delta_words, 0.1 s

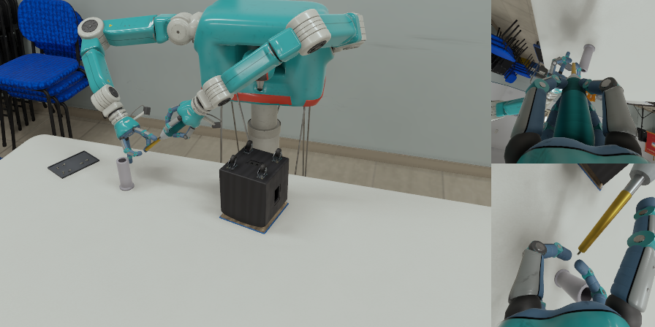R -335 822 1323, 56 71 -42, -60 -1 -80, 11, tips 0 -12 111, 95 0 109, 0 12 111, -96 0 109. L -230 713 1288, -69 68 24, 49 69 -53, 26, tips 0 20 122, 20 0 122, 0 -20 122, -21 0 122. Base. Camera 1693, -1 55 84, 100 1 0

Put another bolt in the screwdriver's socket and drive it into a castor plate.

R right 0 open 1t500500500i500500500r501500500 L up 1 tipaway 0 close 15t500470479i459505464m501538471r541505464 B500500500
